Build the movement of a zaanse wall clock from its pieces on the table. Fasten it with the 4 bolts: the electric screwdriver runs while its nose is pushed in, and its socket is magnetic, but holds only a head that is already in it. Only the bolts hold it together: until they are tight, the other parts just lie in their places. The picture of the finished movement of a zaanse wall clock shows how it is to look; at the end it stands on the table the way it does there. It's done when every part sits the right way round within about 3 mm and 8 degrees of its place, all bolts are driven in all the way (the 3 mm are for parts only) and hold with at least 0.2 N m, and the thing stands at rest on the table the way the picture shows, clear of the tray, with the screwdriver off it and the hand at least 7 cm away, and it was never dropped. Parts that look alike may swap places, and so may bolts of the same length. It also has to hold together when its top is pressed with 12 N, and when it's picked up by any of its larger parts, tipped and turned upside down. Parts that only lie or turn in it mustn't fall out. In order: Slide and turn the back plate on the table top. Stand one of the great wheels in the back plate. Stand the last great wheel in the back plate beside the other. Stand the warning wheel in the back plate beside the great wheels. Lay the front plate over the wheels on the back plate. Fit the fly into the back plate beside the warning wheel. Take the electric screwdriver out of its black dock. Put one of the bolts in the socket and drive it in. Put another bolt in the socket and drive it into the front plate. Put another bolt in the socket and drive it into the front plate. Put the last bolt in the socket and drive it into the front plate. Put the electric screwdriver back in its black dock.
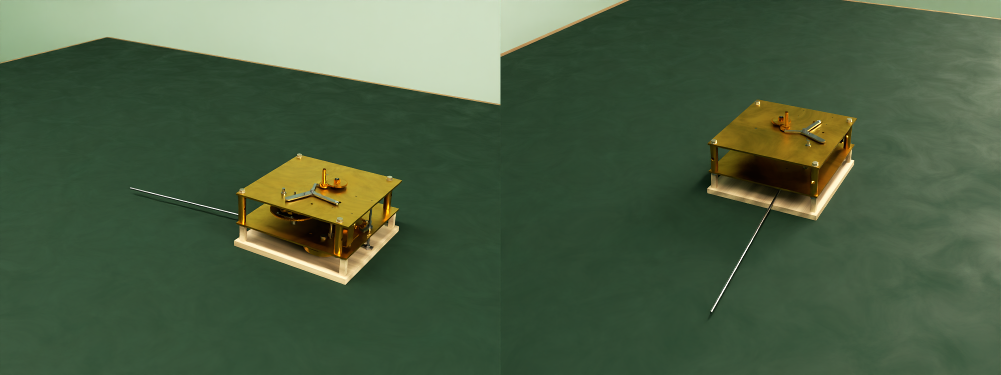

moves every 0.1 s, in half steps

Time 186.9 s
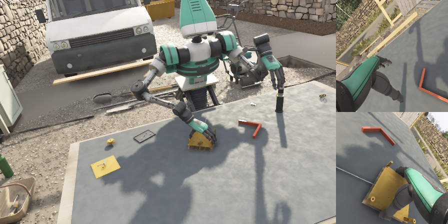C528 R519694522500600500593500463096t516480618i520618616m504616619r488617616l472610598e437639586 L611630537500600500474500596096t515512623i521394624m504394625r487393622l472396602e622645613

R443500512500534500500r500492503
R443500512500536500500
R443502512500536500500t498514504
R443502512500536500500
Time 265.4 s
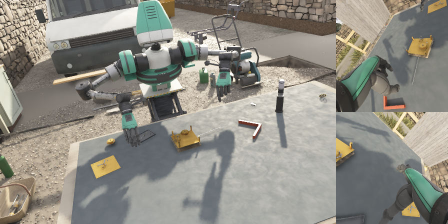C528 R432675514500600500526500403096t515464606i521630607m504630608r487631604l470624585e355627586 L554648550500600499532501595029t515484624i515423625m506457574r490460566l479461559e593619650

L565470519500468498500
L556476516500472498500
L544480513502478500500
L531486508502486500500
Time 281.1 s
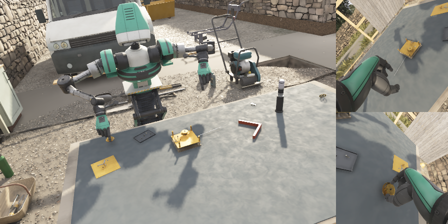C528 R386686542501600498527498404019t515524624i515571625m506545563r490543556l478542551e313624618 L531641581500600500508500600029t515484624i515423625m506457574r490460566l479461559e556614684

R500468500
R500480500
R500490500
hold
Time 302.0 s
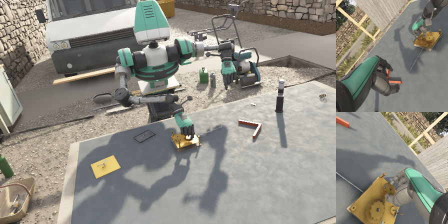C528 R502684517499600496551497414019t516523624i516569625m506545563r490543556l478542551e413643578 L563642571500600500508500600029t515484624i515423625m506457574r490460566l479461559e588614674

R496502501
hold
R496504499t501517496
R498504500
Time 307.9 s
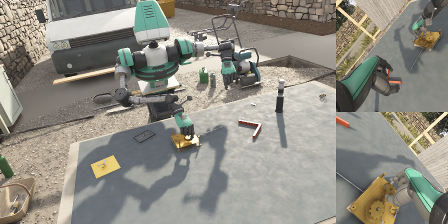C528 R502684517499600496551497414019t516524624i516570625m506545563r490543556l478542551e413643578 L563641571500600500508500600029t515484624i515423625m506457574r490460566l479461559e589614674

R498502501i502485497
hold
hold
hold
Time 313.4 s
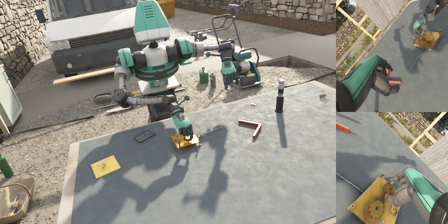C528 R501684517506600499551496414019t516524624i515570625m506545563r490543556l478542551e410644578 L563641571500600500508500600029t515484624i515423625m506457574r490460566l479461559e589614674

hold
hold
R500502502t501516496
hold
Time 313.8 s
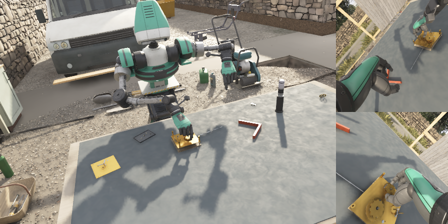C528 R501684517507600499551496414018t516524624i515570625m506545563r490543556l478542551e410644578 L563641571500600500508500600029t515484624i515423625m506457574r490460566l479461559e589614674

R498502500
R500502498
hold
hold
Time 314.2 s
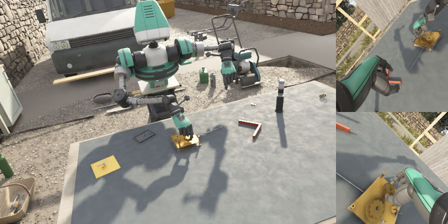C528 R501684517506600499551496414019t516524624i515570625m506545563r490543556l478542551e410644578 L563641571500600500508500600029t515484624i515423625m506457574r490460566l479461559e589614674

R502502500t501516496
hold
R500504500
hold
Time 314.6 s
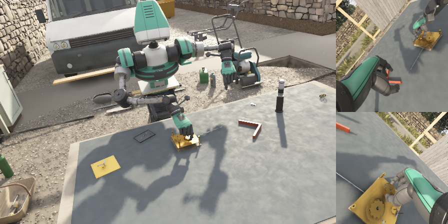C528 R501684518506600499551496414019t515524624i515570625m506545563r490543556l478542551e410644578 L563641571500600500508500600029t515484624i515423625m506457574r490460566l479461559e588614674

hold
hold
hold
hold
hold
hold
Rt501516496
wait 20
Rt500516496
hold
hold
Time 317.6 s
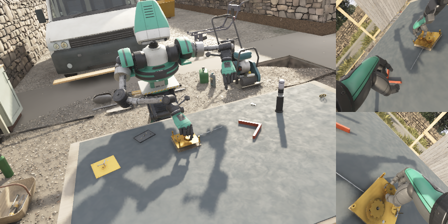C528 R501684518507600499551496414018t515524624i515570625m506545563r490543556l478542551e410644578 L563641571500600500508500600029t515484624i515423625m506457574r490460566l479461559e589614674

Rt501516496
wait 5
R498502500
R498498500
hold
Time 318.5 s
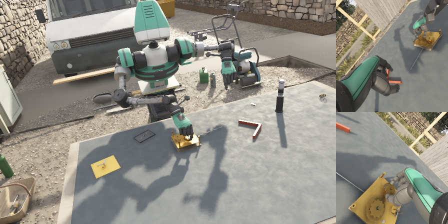C528 R501684518506600499551496414018t515524624i515570625m506545563r490543556l478542551e410644578 L563642571500600500508500600029t515484624i515423625m506457574r490460566l479461559e589614674

R499496498t502516496
hold
R500498500
hold
R501498502
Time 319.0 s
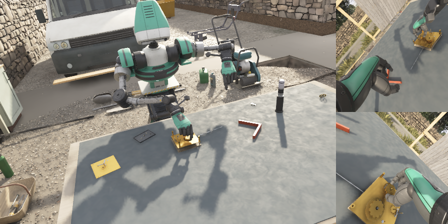C528 R501684517506600499551496414018t515524624i515570625m506545563r490543556l478542551e410644578 L563641571500600500508500600029t515484624i515423625m506457574r490460566l479461559e588614674

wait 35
Rt502516496
R500500502
hold
hold
hold
hold
R500500500
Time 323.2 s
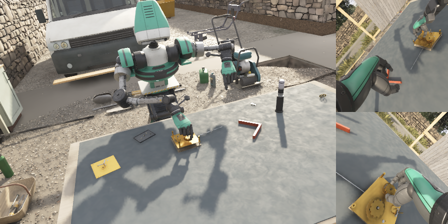C528 R501684518506600499551496414018t515524624i515570625m506545563r490543556l478542551e410644578 L563642571500600500508500600029t515484624i515423625m506457574r490460566l479461559e589614674

hold
hold
R500500500
hold
R502500500
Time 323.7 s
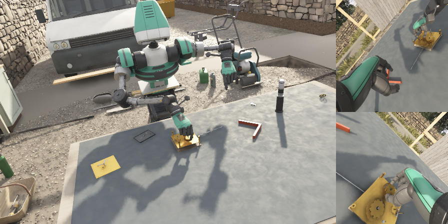C528 R501684518506600499551496414018t515524624i515570625m506545563r490543556l478542551e410644578 L563642571500600500508500600029t515484624i515423625m506457574r490460566l479461559e589614674

hold
hold
R500498502
R498500501
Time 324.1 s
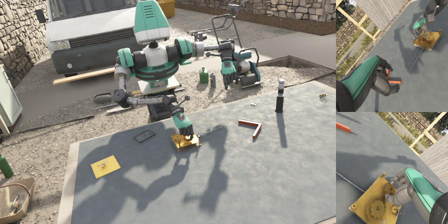C528 R502684518506600499551496414018t515524624i515570625m506545563r490543556l478542551e410644578 L563642571500600500508500600029t515484624i515423625m506457574r490460566l479461559e588614674

hold
hold
hold
R500498500
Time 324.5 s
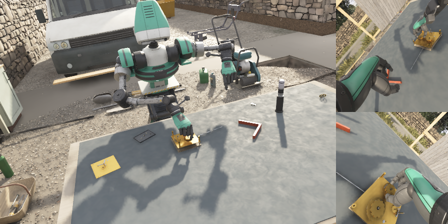C528 R501684518507600499551496414018t515524624i515570625m506545563r490543556l478542551e410645578 L563642571500600500508500600029t515484624i515423625m506457574r490460566l479461559e589614674

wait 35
R500500500
hold
hold
R500500500
hold
hold
hold
hold
hold
hold
hold
hold
hold
hold
Ri502484495
hold
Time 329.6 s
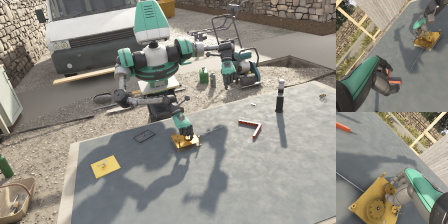C528 R501684518506600499551496414018t515524624i515570625m506545563r490543556l478542551e410644578 L563642571500600500508500600029t515484624i515423625m506457574r490460566l479461559e589614674

hold
Ri502484496
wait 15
Rt501516496
hold
hold
hold
hold
hold
hold
hold
Rt501514497i502487497
Rt501506499i501494499
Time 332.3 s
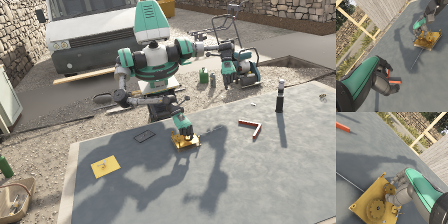C528 R501684518506600499551496414019t515524624i515570625m506545563r490543556l478542551e410645578 L563642571500600500508500600029t515484624i515423625m506457574r490460566l479461559e589614674

Rt500499500i500501500
Rt500499500
Rt500498500i500502500
Ri500501500
Rt500499500i500501500
Rt500495500i500504500m500499503r500498502l500499502
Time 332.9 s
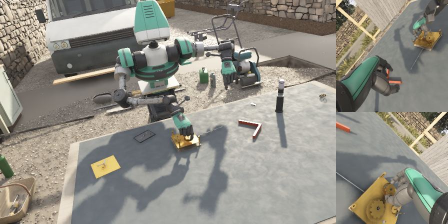C528 R501684518506600499551496414023t515521624i515573625m506545563r490543556l478542551e410645578 L563642571500600500508500600029t515484624i515423625m506457574r490460566l479461559e589614674

Rm500499507r500499504
Rm500498507r500497505l501498505
Rt500499500m500500506r500499506l500499504
Rm500500504r500500504l500500503
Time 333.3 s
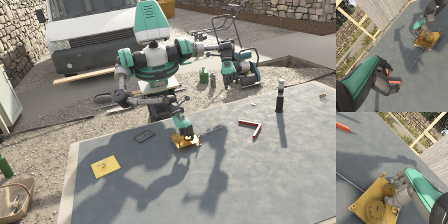C528 R501685518506600499551496414028t515517624i515576625m506543571r490540563l478540556e410645578 L563642571500600500508500600029t515484624i515423625m506457574r490460566l479461559e589614674

Rm500501503r500501503l500500502
R500496502m500500502r500500502l500500502
R500490502r500500502
R500484500r500499502l501499502
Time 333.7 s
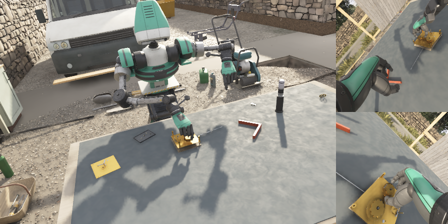C528 R501683518506600499551496414028t515517624i515576625m506543574r490541565l478540558e410644578 L563642571500600500508500600029t515484624i515423625m506457574r490460566l479461559e589614674

R500478500e500486494
R502474500
R500468500
R500464500
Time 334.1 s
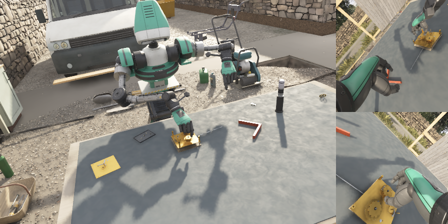C528 R502678518506600499551496414028t515517624i515576625m506543574r490540566l479539560e410642577 L563642571500600500508500600029t515484624i515423625m506457574r490460566l479461559e588614674

R498462500
R500472502
hold
hold
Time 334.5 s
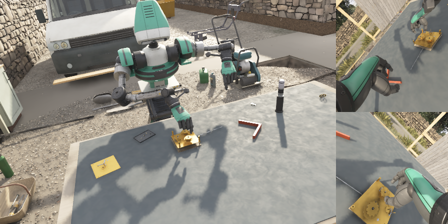C528 R501673518506600499551496414028t515517624i515576625m506543574r490540566l479539560e410640576 L563642571500600500508500600029t515484624i515423625m506457574r490460566l479461559e588614674

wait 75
R498498500 L500498500
R491496502 L500492500
R481492503 L500486500
R463486507501500502500 L500480500
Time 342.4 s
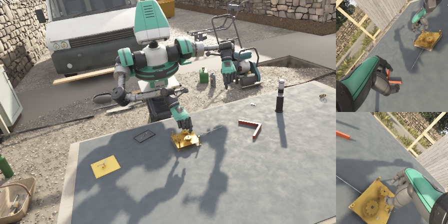C528 R500673518506600499551496414028t515517624i515576625m506543574r490540566l479539560e408640576 L564640571500600500508500600029t515484624i515423625m506457574r490460566l479461559e589614674

R444478509 L500478502
R429470513500498502500 L498476501
R416466514500496502500e420490507 L498476501
R408462514 L498480500
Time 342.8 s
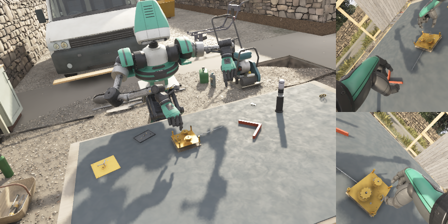C528 R486667520505600499552496414028t515517624i515576625m506543574r490540566l479539560e396639577 L563636571500600500508500600029t515484624i515423625m506457574r490460566l479461559e589614673

R403462515501498502500 L500486500
R403462517503496503500
R404460519
R404460519501496502500 L500498502
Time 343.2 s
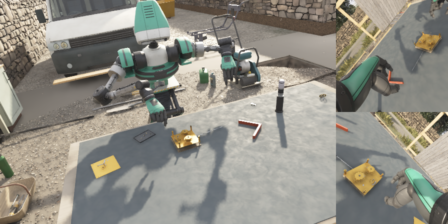C528 R467660523504600500553497415028t515517624i515576625m506543574r490540566l479539560e379636581 L563634571500600500508500600029t515484624i515423625m506457574r490460566l479461559e589614672

R404460519
R403462515501496504500e425464537
R401462514
R401462514501498502500
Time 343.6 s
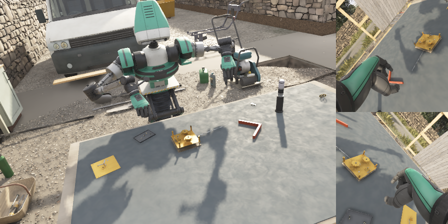C528 R447652526502600499555498417028t515517624i515576625m506543574r490540566l479539560e363630589 L563634571500600500508500600029t515484624i515423625m506457574r490460566l479461559e589614672

R400464518501498502500
R403464517501496502500
R411468517501496502500
R428472515
